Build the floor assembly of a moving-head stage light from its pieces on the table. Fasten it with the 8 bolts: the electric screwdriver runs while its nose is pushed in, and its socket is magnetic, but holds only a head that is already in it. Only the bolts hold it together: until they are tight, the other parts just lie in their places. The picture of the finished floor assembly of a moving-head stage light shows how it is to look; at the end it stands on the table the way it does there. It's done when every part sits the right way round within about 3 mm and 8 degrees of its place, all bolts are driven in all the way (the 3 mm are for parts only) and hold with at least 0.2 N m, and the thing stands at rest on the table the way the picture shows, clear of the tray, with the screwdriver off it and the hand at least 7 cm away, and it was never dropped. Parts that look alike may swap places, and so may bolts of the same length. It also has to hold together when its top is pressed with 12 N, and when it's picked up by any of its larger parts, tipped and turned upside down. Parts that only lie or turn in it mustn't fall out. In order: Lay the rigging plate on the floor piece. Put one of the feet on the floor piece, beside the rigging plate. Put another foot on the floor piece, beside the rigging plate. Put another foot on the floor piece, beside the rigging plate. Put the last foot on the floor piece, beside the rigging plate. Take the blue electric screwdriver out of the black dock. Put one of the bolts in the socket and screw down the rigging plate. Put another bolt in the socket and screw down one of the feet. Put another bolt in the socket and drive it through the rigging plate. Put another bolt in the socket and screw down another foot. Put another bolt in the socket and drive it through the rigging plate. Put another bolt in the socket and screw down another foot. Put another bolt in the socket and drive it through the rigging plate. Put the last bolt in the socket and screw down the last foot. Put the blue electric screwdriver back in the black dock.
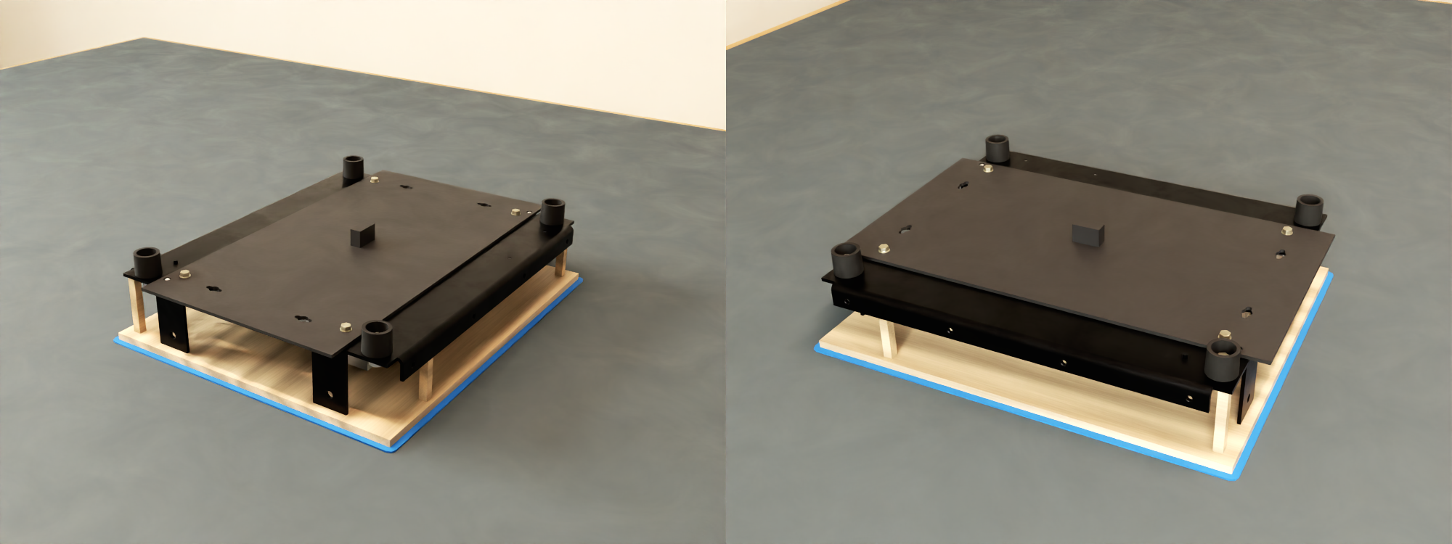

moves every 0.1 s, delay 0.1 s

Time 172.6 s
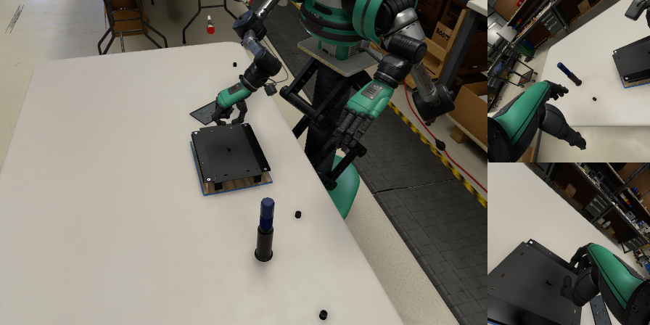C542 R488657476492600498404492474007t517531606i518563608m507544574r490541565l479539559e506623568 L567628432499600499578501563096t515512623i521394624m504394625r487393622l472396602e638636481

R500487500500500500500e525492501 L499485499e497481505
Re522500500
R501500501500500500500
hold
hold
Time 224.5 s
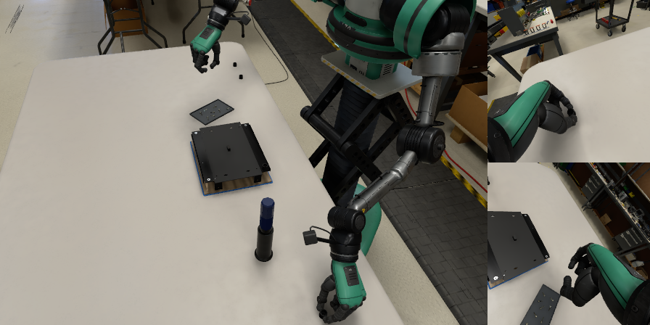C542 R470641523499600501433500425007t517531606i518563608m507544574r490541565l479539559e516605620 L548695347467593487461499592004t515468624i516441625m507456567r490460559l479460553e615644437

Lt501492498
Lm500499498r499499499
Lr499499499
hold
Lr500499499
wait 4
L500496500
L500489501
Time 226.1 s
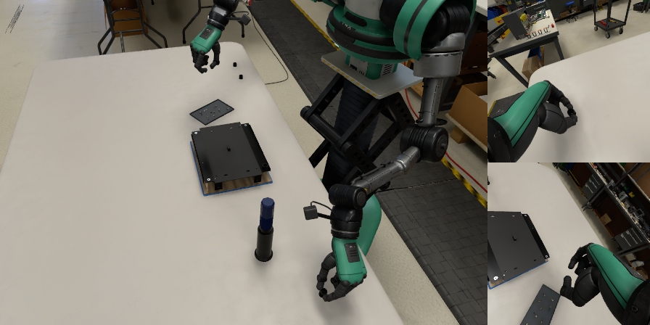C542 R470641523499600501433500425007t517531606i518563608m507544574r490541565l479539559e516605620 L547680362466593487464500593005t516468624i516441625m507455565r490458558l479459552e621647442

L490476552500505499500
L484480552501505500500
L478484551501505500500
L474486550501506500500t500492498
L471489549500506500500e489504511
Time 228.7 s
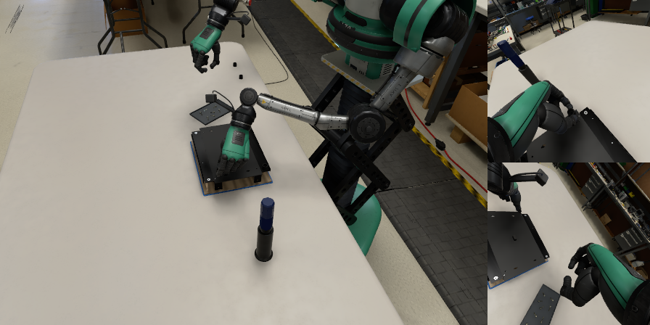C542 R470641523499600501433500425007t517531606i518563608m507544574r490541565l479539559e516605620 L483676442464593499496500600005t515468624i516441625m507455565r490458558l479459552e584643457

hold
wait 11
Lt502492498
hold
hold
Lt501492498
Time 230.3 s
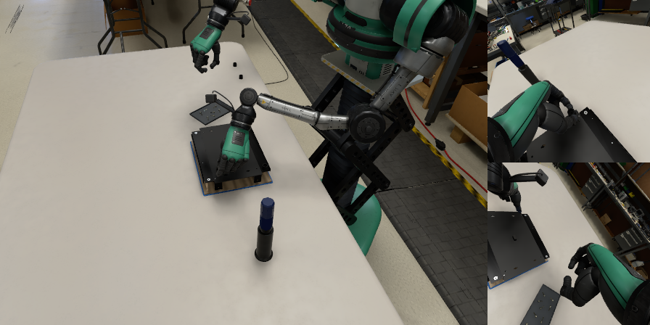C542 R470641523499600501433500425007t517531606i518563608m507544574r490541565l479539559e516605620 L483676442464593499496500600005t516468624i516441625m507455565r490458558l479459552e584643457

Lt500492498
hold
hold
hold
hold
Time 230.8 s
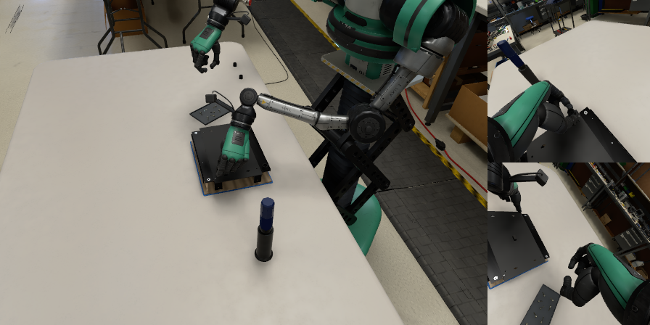C542 R470641523499600501433500425007t517531606i518563608m507544574r490541565l479539559e516605620 L483676442464593499496500600005t516468624i516441625m507455565r490458558l479459552e584643457

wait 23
Lt500492498
hold
hold
hold
hold
L499500500
L496501500
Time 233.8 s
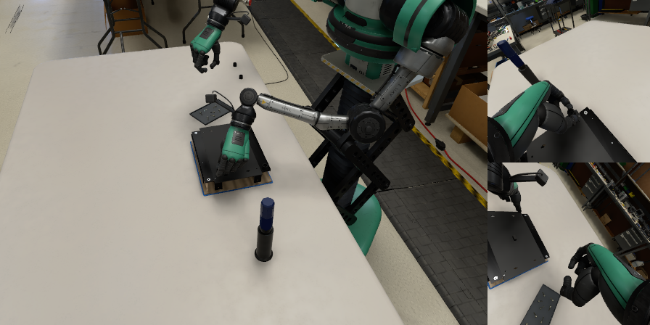C542 R470641523499600501433500425007t517531606i518563608m507544574r490541565l479539559e516605620 L483676442464593499496500600005t515468624i516441625m507455565r490458558l479459552e584643457

L490504500e491494499
L485507500t501492498
L484509499
L487511499e488493501
L492510499
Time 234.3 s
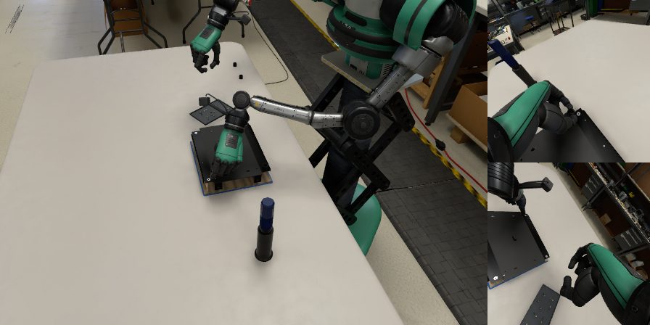C542 R470642523499600501433500425007t517531606i518563608m507544574r490541565l479539559e516605620 L477680442464593499496500600005t515468624i516441625m507455565r490458558l479459552e578639458

L497507499e496496495
L500504500
hold
Lt500495499i500504499
Lt500501500i500499500
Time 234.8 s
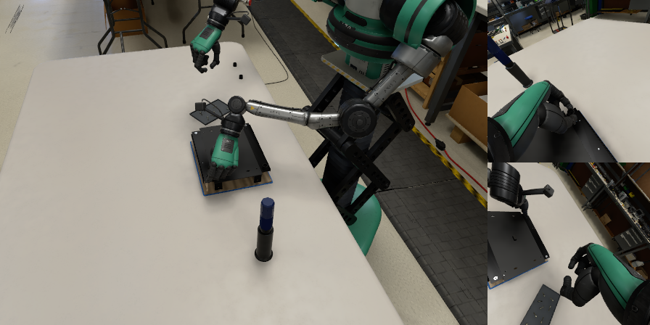C542 R470641523499600501433500425007t517531606i518563608m507544574r490541565l479539559e516605620 L476683442464593499496500600003t516466624i516442625m507455564r490458557l479459552e577638457

Lt500502500i500498500
Lt500503500i500497500
Lt500503500i500497500
Lt500504500i500496500m500500501r500500501
Lt500504500i499494500m500501505r500501504l500501503
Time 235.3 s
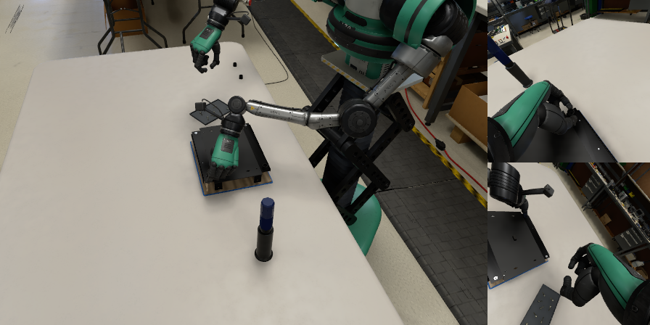C542 R470641523499600501433500425007t517531606i518563608m507544574r490541565l479539559e516605620 L476683442464593499496500600009t515470624i516438625m507455565r490458558l479459552e577639457

Lm500500506r500502506l500501505
Lt500502500m500500506r500502506l500501505
Lm500500505r500501504l500501504
Lm499500502r500500503l500501503
Lm499500502
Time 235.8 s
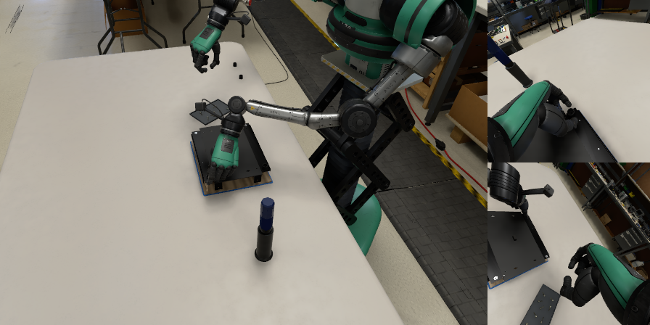C542 R470641523499600501433500425007t517531606i518563608m507544574r490541565l479539559e516605620 L475683442464593499496500600014t515473624i515433625m506456573r490460565l479461559e577639457

Ll500500501
hold
Lm500500501
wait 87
Rt501498504i499504505
Rt501487513i497516514
Rt501474518i497532517
Rt498464513i498536510
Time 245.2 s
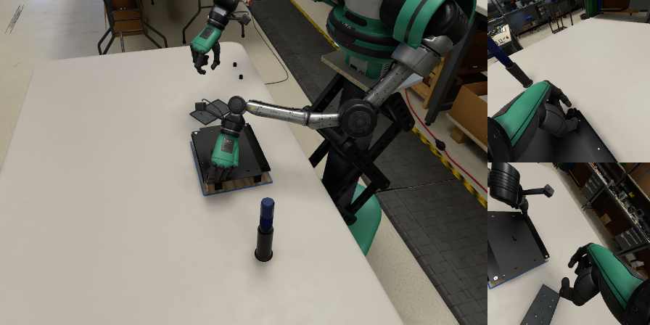C542 R470641523499600501433500425037t519514622i515587625m507544574r490541565l479539559e516605620 L475683442464593499496500600014t515474624i515432625m506456574r490460566l479461560e577639457

Rt498471505i500523502
Rt497482499i500512498
Rt498491498i500505499
hold
hold
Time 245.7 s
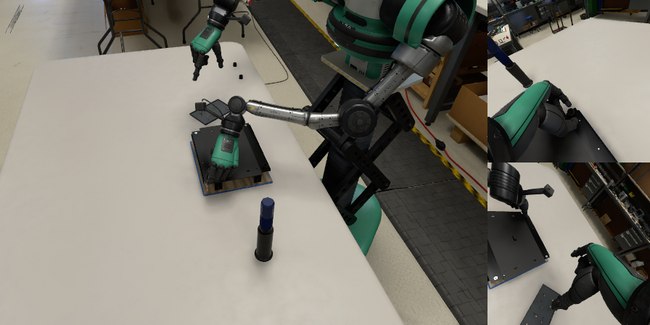C542 R470641523499600501433500425072t515488623i515605624m507544574r490541565l479539559e516605620 L475683442464593499496500600014t515474624i515432625m506456574r490460566l479461560e577639457

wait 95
R500501501t500510502i500496501 L500498500
R500504506502498498500t500516502i500491502 L501492500
R500508512504495496500t500517501i500488501 L504485498500502499500
R500514520506492493500t500512500i500492499 L514479493499507498500
R502520527507490490500t500511500 L524474489498512497500e526508473
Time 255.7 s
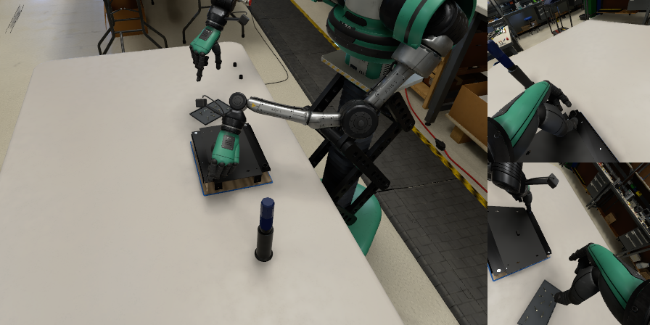C542 R470645528505600506439507421047t515505624i515591626m507544574r490541565l479539559e516603621 L478677441465594500500501600014t515474624i515432625m506456574r490460566l479461560e580639454

R503525534509488488500t500513500i500494499 L532472484497517496500
R504527538509486486500t500515500i500490500 L535472482496521495500
R505528541508485485500i500487500 L535473481496524495500
R506528543506485485500t500507500i500488500 L535475483496525494500
R506526546504486486500t500501500i500489500 L534477483496526494500
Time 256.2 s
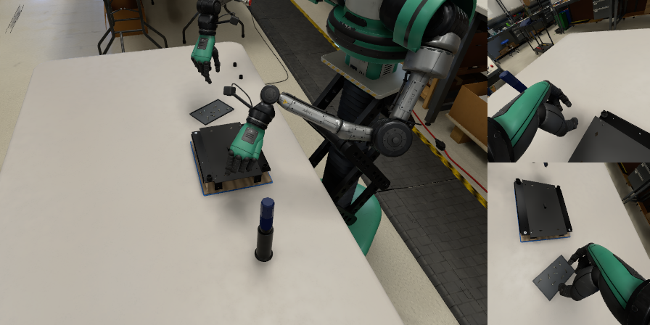C542 R473659548525594523464531412024t515522624i515577625m507544574r490541565l479539559e519599625 L495663432473596504536506593014t515474624i515432625m506456574r490460566l479461560e599641436

R507525548501487487500t500501500i500495500 L534479484495527494500e539483463
R509525550497489490500t500499500 L533480484495527494500
R510525550494490492500t501511498i501489498m500500498r500500499l500500499 L532480484495527493500
R510524550491490494500t502521494i503479494m500500497r500500497l500500497 L531480484496528493500
R509524550489491495500t502525493i503477493m500500497 L530479484496528494500
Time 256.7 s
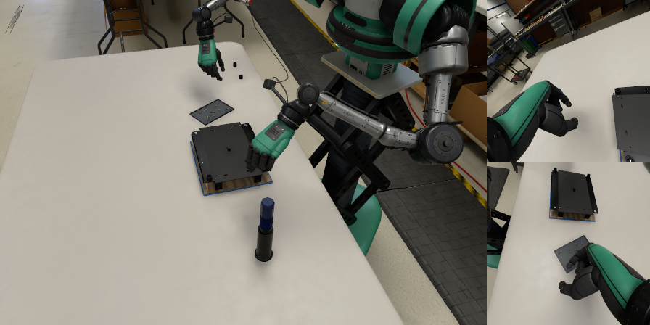C542 R477672573536590523489529405007t516531623i516562623m507544573r490541564l479539558e522589630 L513653424487599505576507565014t515474624i515432625m506456574r490460566l479461560e619630419

R510523551488492497500t499492502i499508502m499500502r500499502l500500501 L530479484496527494500
R512522551487493499500m499500502 L530480485496526494500
R512519552487494500500t499483504 L528481486496523495500
R512517551489494501500m500500501 L525484488497519496500
R513515547491495501500 L518488491499514497500
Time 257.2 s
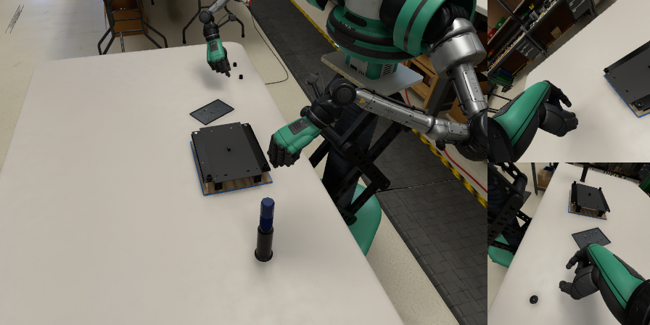C542 R483683599537593508501508400018t515524624i515570625m506544574r490540566l479539559e522583631 L528644417498600500596502527014t515474624i515432625m506456574r490460566l479461560e635613410

R512513538493496501500 L511493494499509497500
R508513524495497500500 L505497497
R504512511
R501508503
R500502500
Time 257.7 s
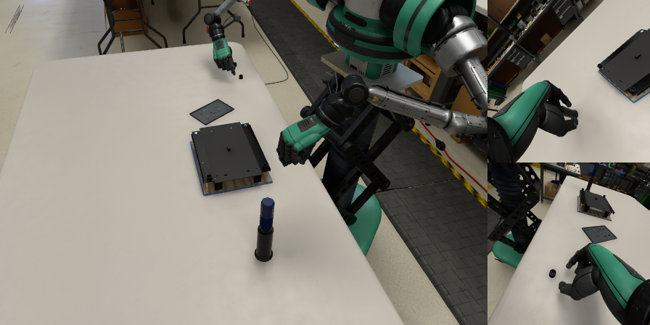C542 R486689611536593502505500400019t515523624i515570625m506544575r490540566l479539559e524589631 L531642416500600499598500519014t515474624i515432625m506456574r490460566l479461560e638609409

hold
hold
hold
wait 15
R501500500
R505502500
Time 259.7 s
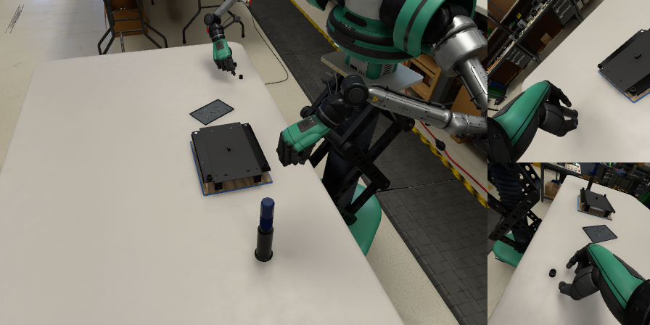C542 R487689611536593502505500400019t515523624i515570625m506544575r490540566l479539559e524588631 L531642416500600499598500519014t515474624i515432625m506456574r490460566l479461560e638609409

R511504500
R517508500
R519511500
R514512499
R506509499
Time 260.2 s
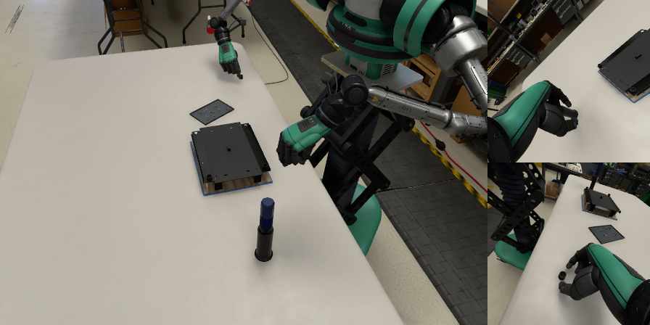C542 R494694610536593502505500400019t515523624i515570625m506544575r490540566l479539559e524586631 L531642416500600499598500519014t515474624i515432625m506456574r490460566l479461560e638609409

R501505499
hold
hold
Rt500504500i500497500
Rt500505500i500495500
Rt500505500i500495500
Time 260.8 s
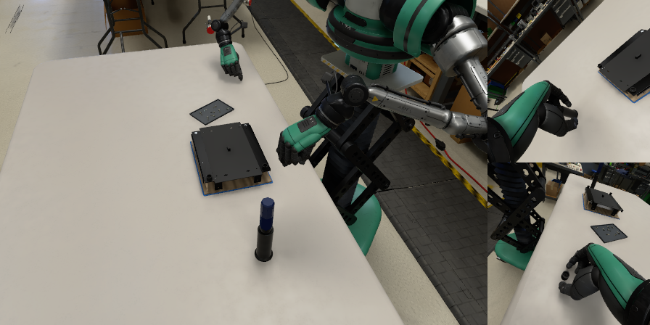C542 R494694610536593502505500400015t515526624i515568626m506544574r490540566l479539559e524587631 L531642416500600499598500519014t515474624i515432625m506456574r490460566l479461560e638609409

Rt500505500i500495500
Rt500504500i500495500
Rt500504500i500495500
Rt499504500i500494500
Rt500504500i501494500
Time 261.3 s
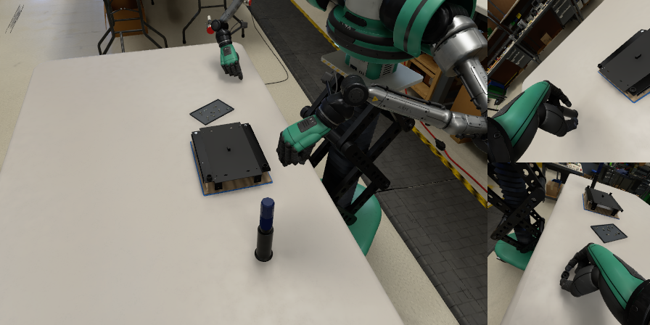C542 R494694610536593502505500400006t515531624i516562626m506544575r490540566l479539559e524587631 L531642416500600499598500519014t515474624i515432625m506456574r490460566l479461560e638609409

Rt500502499i500497499
Rt501506498i501493497m500500498r500501498l500500499
Rt501507498i501493497m500500497r501500497l500500497
Rt501509498i501492498
Ri501493498m500500497r500500497
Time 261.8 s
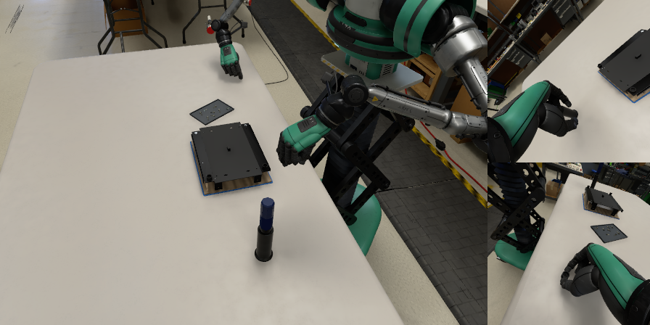C542 R494694610536593502505500400005t515532624i516559625m506544572r490540564l479539557e524587631 L531642416500600499598500519014t515474624i515432625m506456574r490460566l479461560e638609409

Rm500500497r500500497l501501498
Rm500500497r500500497l501501498
Rm500500497r500500497l500500498
Rt501508498m500500497r500500497l500500498
Rm500500497r500501498
Rm500500497l500501499
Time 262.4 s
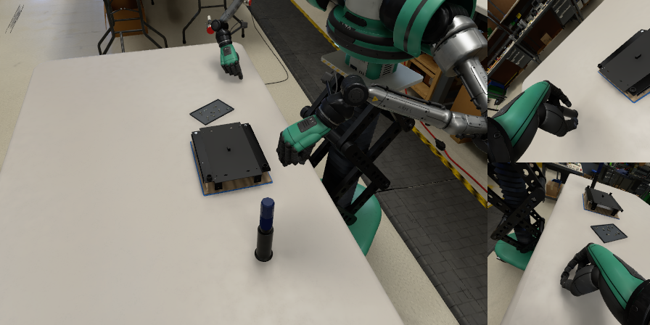C542 R494694610536593502505500400005t515532624i516559626m506544567r490540559l479540553e524587631 L531642416500600499598500519014t515474624i515432625m506456574r490460566l479461560e638609409

Rm500500497r500501499l500501499
Rr499501499
hold
R500498500r500501499
R500492499
R500486493
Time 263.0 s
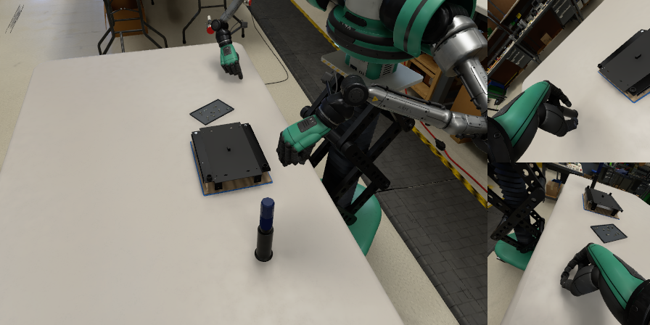C542 R494693610536593502505500400005t515532624i516559626m506544564r490542558l479541552e524586631 L531642416500600499598500519014t515474624i515432625m506456574r490460566l479461560e638609409

R499483480502500498500
R499484465503500495500
R498485452504500493500
R498488446505500491500
R497490443506500491500
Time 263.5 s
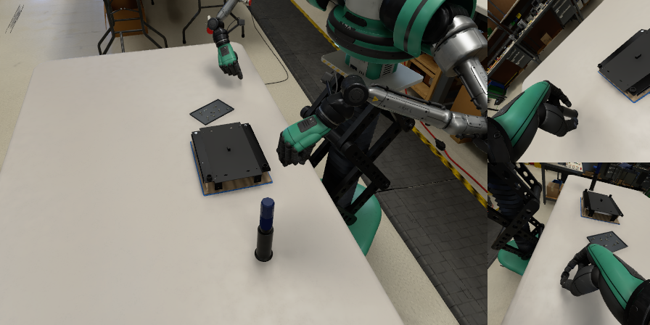C542 R494686592545589508506506400005t515532624i516559625m506544564r490542557l479541552e523584631 L531642416500600499598500519014t515474624i515432625m506456574r490460566l479461560e638609409

R497492443505500491500
R496492443504500493500 L500499500
R497492443504500494500
R498491442
R500491442500501500500
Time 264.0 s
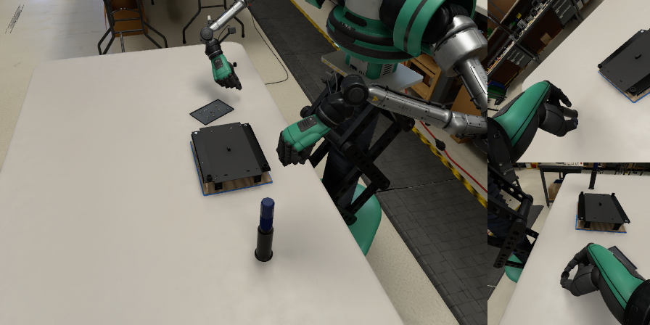C542 R493681559554583515507513401005t515532624i516559625m506544564r490542557l479541552e522606625 L531642416500600499598500519014t515474624i515432625m506456574r490460566l479461560e638609409

R501491443498501503500
R501491443496500506500 L500500500
R501490444495500508500
R501490445494500509500e492514482
R501491445494501509500
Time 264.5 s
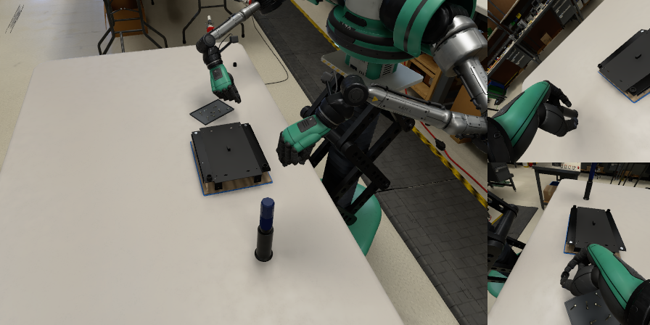C542 R493677533546588509506507400005t515532624i516559625m506544564r490542557l479541552e518617615 L531642416500600499598500519014t515474624i515432625m506456574r490460566l479461560e637609409

R501493447494501509500
R501496453495500507500
R500499463496500505500
R500503475
R500505487499500502500
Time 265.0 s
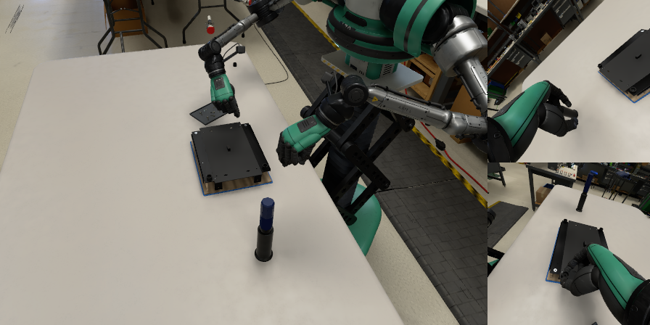C542 R493676511536593503505501400005t515532624i516559625m506544564r490542557l479541552e515624604 L531642416500600499598500519014t515474624i515432625m506456574r490460566l479461560e637609409

R500503495
R500501499
hold
hold
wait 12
Rt502508498
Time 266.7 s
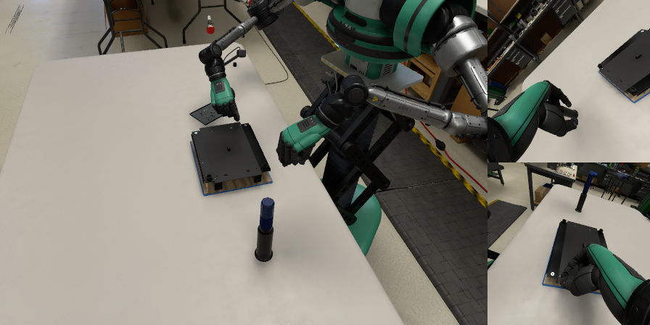C542 R493677509535594502505501400005t515532624i516559625m506544564r490542557l479541552e515625603 L531642416500600499598500519014t515474624i515432625m506456574r490460566l479461560e637609409

hold
hold
hold
hold
Rt500508497
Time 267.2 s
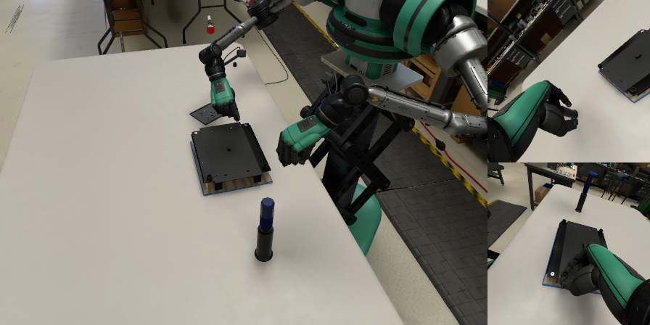C542 R493677509535594502505501400005t516532625i516559625m506544564r490542557l479541552e515625603 L531642416500600499598500519014t515474624i515432625m506456574r490460566l479461560e637609409

hold
Rt500508498
Ri501493498
hold
hold
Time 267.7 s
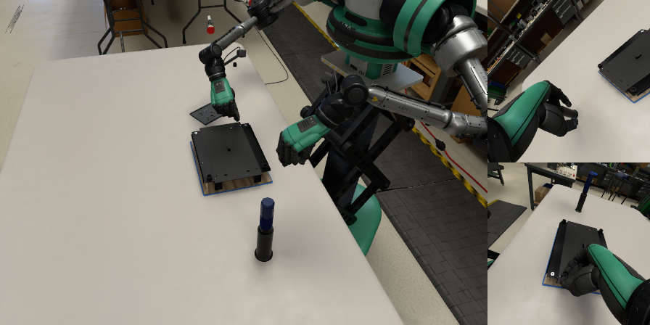C542 R493677509535594502505501400005t516532624i516560626m506544564r490542557l479541552e515625603 L531642416500600499598500519014t515474624i515432625m506456574r490460566l479461560e637609409

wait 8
Rt500508498
hold
hold
hold
hold
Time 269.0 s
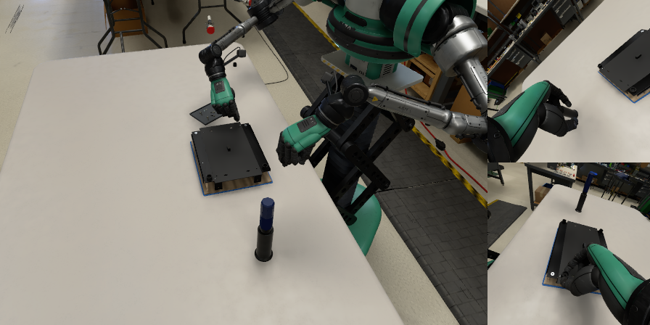C542 R493677509535594502505501400004t515532624i516560626m506544564r490542557l479541552e515625603 L531642416500600499598500519014t515474624i515432625m506456574r490460566l479461560e637609409

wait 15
R502500500
R506502500
R512505499t501508498
R517509499
R518512499
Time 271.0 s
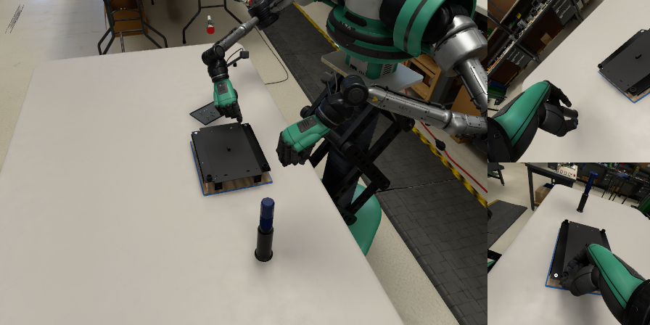C542 R497679509535594502505501400004t515532624i516560626m506544564r490542557l479541552e517626604 L531642416500600499598500519014t515474624i515432625m506456574r490460566l479461560e637609409

R512511500
R505507500
R501504500
Rt501506499i501495499
Rt500502500i500499500
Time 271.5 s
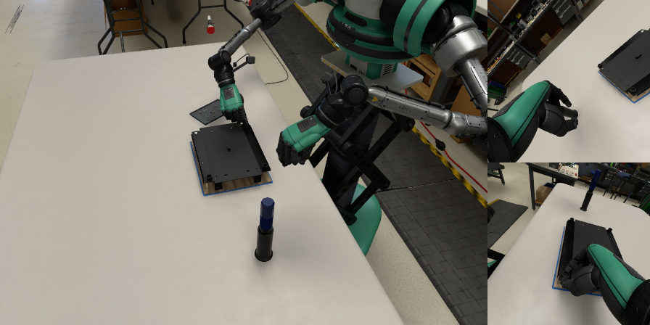C542 R500682509535593502505501400005t515532625i516560626m506544564r490542557l479541552e518627605 L531642416500600499598500519014t515474624i515432625m506456574r490460566l479461560e637609409

Rt500499500i500501500
Rt500499500i500501500
Rt500498500i500502500
Rt500498500i499503500
Rt500494499i499506499m500500502r500499502l500499501
Rt500496500m500499505r500499504l500500503
Ri500505500m500499504l500499503
